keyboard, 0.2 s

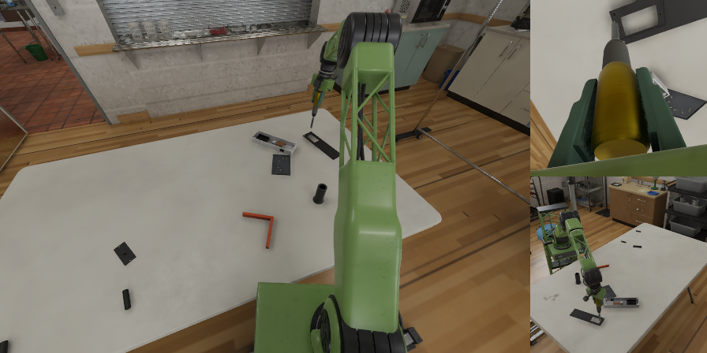R 274 541 1019, -13 99 -7, 53 1 -85, 34. Base. Head 2 48. Camera 747, 0 74 67, 100 0 0

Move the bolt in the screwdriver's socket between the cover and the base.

> x34
